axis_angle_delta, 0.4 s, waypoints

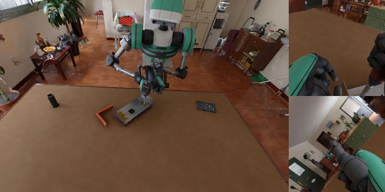R 496 -64 978, 48 87 8, 87 -49 10, 0, tips 67 94 80, 22 38 71, 5 33 60, -11 31 59, -28 40 70. L 429 -57 874, 50 -50 -71, -70 -71 1, 2, tips 18 -35 107, 18 -59 108, 7 -43 74, -10 -40 66, -21 -40 59. Base. Camera 1157 -175 1515, -74 5 -68, 1 100 7

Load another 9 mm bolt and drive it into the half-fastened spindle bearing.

right position: 0.0 0.2 -0.7; rotation: -0.86 0.52 -0.03 0.2; thumb: -0.3 0.2 0.0; index: 0.0 0.1 -0.3; middle: 0.0 0.2 -0.3; ring: 0.0 0.2 -0.2; little: 0.0 0.0 -0.2
left position: 0.0 0.0 0.0; thumb: 0.0 0.0 0.0; index: 0.0 0.0 0.0; middle: 0.0 0.0 0.0; ring: 0.0 0.0 0.0; little: 0.0 0.0 0.0
base: 0.0 0.0 0.0
